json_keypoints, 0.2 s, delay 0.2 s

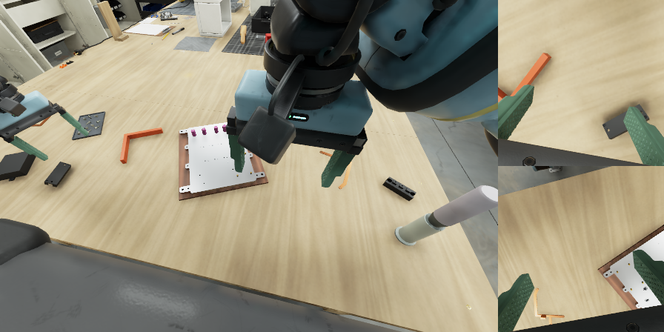R 366 3 284, 1 0 -100, 0 100 0, 110. L 452 584 129, 4 -20 -98, -82 55 -14, 100. Base. Head 12 52. Camera 205 16 490, 60 13 -79, 21 -98 0
{"right": {"points": [364.8, 2.3, 404.1, 365.5, -62.5, 284.0, 365.8, 67.5, 284.2]}, "left": {"points": [447.9, 608.4, 246.8, 402.8, 617.1, 120.7, 501.4, 550.7, 138.1]}, "base": [0.0, 0.0, 0.000], "head": [0.209, 0.909]}

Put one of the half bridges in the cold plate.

{"right": {"points": [364.9, 2.4, 404.0, 365.6, -62.5, 283.9, 365.9, 67.5, 284.1]}, "left": {"points": [408.9, 704.0, 208.0, 359.5, 656.4, 93.4, 476.3, 662.2, 100.6]}, "head": [0.207, 0.908]}
